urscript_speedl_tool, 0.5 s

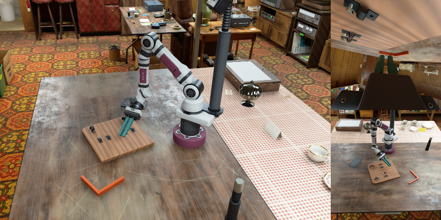R -180 854 1158, -37 53 -76, 90 1 -43, 8. Camera 932, 2 52 85, 100 -3 0

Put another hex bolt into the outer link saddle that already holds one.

speedl(in_tool([-0.044, 0.071, -0.016, -0.71, 0.54, -0.54]), a=5)
rq_move(254)
